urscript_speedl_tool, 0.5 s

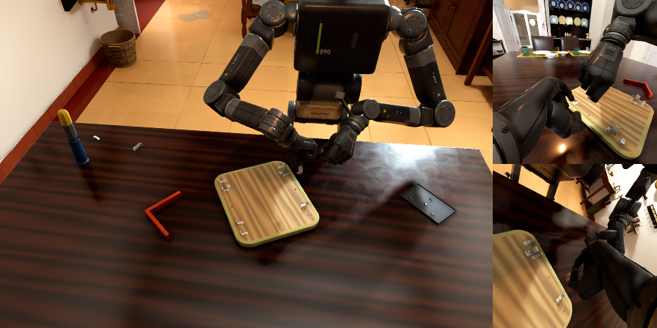R 166 820 864, 14 97 -21, 73 4 68, 0, tips 18 39 107, 19 51 108, 6 45 62, -10 43 56, -22 41 51. L 228 813 892, -70 70 -15, 7 27 96, 13, tips 18 -27 106, 17 -67 107, 7 -44 74, -10 -40 66, -21 -39 60. Base. Camera 943, -1 68 73, 100 1 0

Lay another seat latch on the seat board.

speedl(in_tool([0.000, -0.042, 0.009, 0.24, 0.39, 0.52]), a=5) # right
rq_move(255) # right
set_thumb([0.000, 0.000, 0.000]) # right
set_index([0.000, 0.000, 0.000]) # right
set_middle([0.000, 0.000, 0.000]) # right
set_ring([0.000, 0.000, 0.000]) # right
set_little([0.000, 0.000, 0.000]) # right
speedl(in_tool([0.000, 0.000, 0.000, 0.00, 0.00, 0.00]), a=5) # left
rq_move(220) # left
set_thumb([0.000, 0.000, 0.000]) # left
set_index([0.000, 0.000, 0.000]) # left
set_middle([0.000, 0.000, 0.000]) # left
set_ring([0.000, 0.000, 0.000]) # left
set_little([0.000, 0.000, 0.000]) # left
set_base([0.000, 0.000, 0.000])
